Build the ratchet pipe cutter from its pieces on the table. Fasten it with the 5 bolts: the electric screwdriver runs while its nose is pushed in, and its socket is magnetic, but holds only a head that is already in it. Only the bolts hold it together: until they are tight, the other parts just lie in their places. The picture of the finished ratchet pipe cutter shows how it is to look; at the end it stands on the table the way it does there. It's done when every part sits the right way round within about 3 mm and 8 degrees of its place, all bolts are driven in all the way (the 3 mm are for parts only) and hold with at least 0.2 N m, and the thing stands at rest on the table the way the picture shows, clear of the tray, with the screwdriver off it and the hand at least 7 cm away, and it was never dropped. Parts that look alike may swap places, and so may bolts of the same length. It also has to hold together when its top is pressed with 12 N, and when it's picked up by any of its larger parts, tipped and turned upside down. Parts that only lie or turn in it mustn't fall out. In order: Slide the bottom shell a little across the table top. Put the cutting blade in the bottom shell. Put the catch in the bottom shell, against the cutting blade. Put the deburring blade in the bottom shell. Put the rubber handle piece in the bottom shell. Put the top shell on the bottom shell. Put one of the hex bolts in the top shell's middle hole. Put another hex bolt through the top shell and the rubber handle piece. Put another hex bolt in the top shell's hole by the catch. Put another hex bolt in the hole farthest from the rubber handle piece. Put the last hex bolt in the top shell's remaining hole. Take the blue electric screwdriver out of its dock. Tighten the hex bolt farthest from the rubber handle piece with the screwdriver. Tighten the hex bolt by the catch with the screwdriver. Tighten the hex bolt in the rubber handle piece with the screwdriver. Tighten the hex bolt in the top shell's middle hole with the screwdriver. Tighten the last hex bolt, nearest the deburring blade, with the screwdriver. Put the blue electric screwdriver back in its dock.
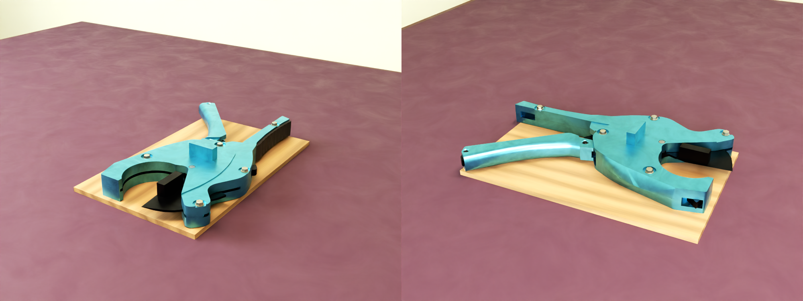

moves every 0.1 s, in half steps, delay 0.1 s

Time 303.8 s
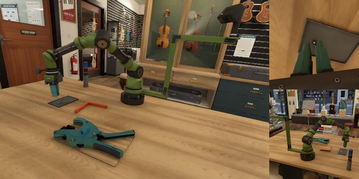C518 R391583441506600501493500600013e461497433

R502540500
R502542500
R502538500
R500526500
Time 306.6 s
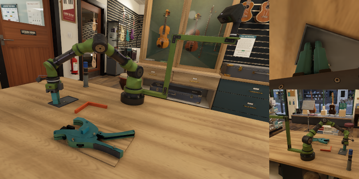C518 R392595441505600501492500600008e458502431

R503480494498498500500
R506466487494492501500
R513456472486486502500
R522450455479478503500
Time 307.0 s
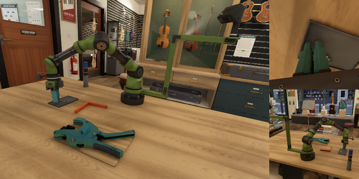C518 R392589439505600498489503599008e459500432

R529448438471470505500
R535450425464462508500
R541456416460458511500
R543462412459458515500
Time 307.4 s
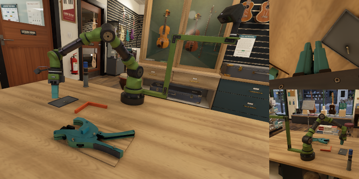C518 R399579425503597476465523591008e466489437

R543466410458458519500
R543470410458458521500
R543474410457460525500
R543478412459462528500
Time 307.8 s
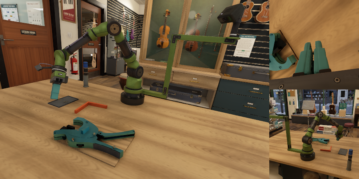C518 R408572406501586448436540565008e472480445

R543482414458466532500
R543488414458468533500
R545492414459470538500
R543498414461472540500
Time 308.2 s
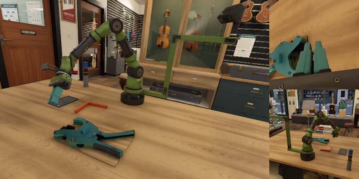C518 R418568387499566425414537534008e473478448

R543504416460474542500
R542510420460478542500
R536518429465484539500
R530526440470488534500
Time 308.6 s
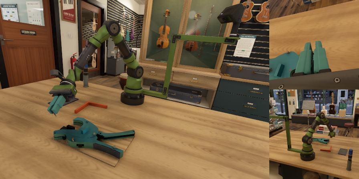C518 R427570369498542409402515510008e469482445

R521530457478490525500
R514530476487494514500
R508522489495498507500
R503514496
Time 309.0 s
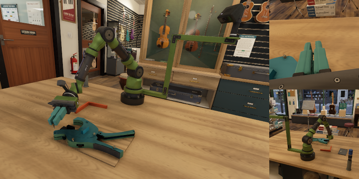C518 R431576362497529404400501503008e463491437

R500508500
R500504500
hold
hold
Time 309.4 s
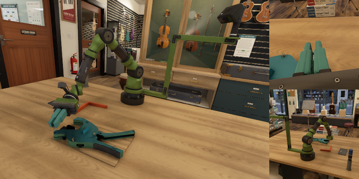C518 R432577361497529404400501503008e462492436

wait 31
R500502500
R500506500
R500508500
R500510498
R500510498
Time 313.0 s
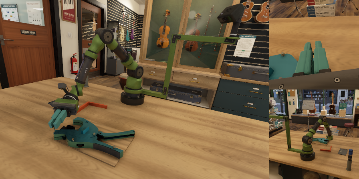C518 R432579361497529404400501503008e462493436

R500508500
R500506500
R500506500
R500508500
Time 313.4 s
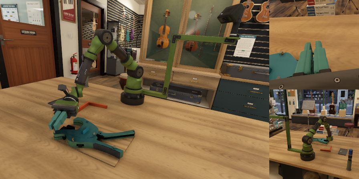C518 R432580361497528404400501503008e461494435

hold
hold
hold
hold
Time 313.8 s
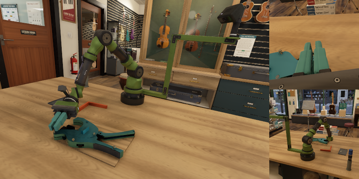C518 R432581361497529404400501503008e461495435

hold
hold
R500500500500500500514
R500500500500500500508
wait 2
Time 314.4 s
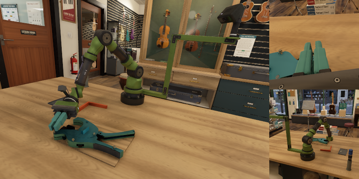C518 R432581361497529404400501503008e461495435

hold
hold
hold
hold
hold
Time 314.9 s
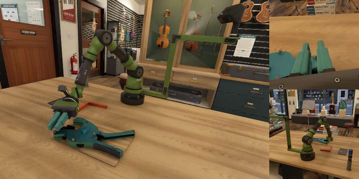C518 R432581361497529404400501503016e461495435

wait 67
R500496500
R500490500
R497480504502500498500
R494470511505502497500
R487462528512504490500
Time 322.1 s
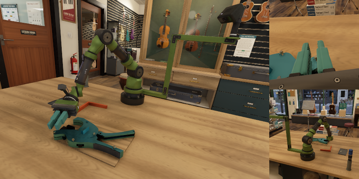C518 R431578362497530405400501503016e463491437

R480462547521506483500
R473470566530508477500
R466478582539512472500
R460486591544516469500
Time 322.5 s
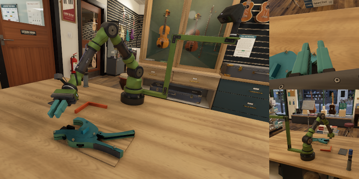C518 R427571371498543410401511508016e468483444

R460494595544518469500
R459500597545520471500e523484510
R461506599547524473500
R461508599547526475500
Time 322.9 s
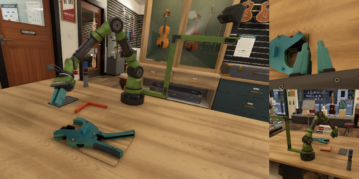C518 R418570393499573431409527530016e475476450

R458512603547528475500
R458516603546528479500
R460518603546530481500
R463524601547530484500
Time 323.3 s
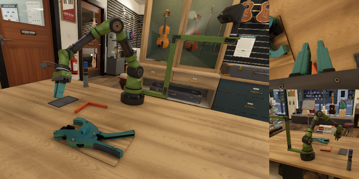C518 R409572415501591459422527557016e473478447

R463528599547532488500
R464532593544530491500
R466534583539526494500
R475530565531520497500
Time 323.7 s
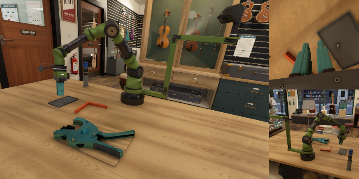C518 R402577434503599487438513577016e469484441

R483520544520514499500
R490510525510508500500
hold
hold
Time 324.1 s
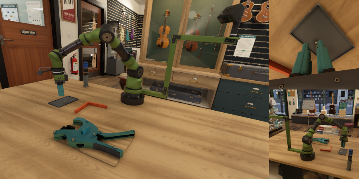C518 R398582444505600502447500585016e465490437

hold
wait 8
R500502500
R500510500500502500500
R502520500
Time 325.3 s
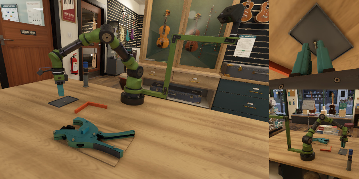C518 R398582444504600503447500585016e465490437

R502532502500504500500
R502540500500506500500
R502542500500506500500
R502536500500504500500
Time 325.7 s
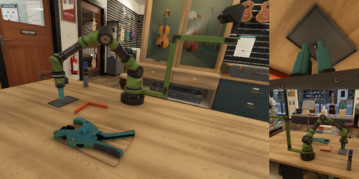C518 R398589444505600502450500587016e462494435

R502526502
R500516502
R500510500
hold
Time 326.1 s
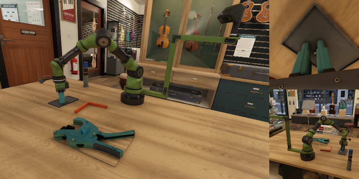C518 R398595445505600502451500587016e461496434

R498502498500500500484
hold
hold
R500502500
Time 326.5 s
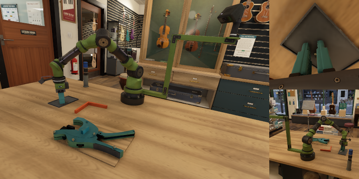C518 R398595445505600503451500587012e461496434

hold
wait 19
R500496500
R502486498
R508470491496496499500
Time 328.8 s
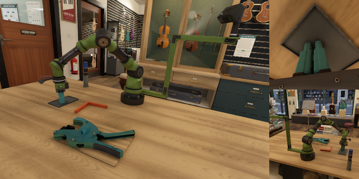C518 R398593444505600502451500587008e461495434

R517458483490490498500
R530448468481480495500
R544444455471470493500
R557446441462464496500
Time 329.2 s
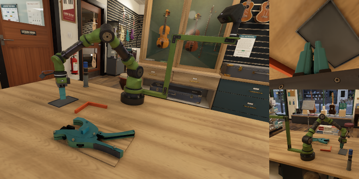C518 R403585439507599493442510581008e465489438

R564452432456460497500
R567460426454456498500
R567464424451456502500
R570468422448458506500
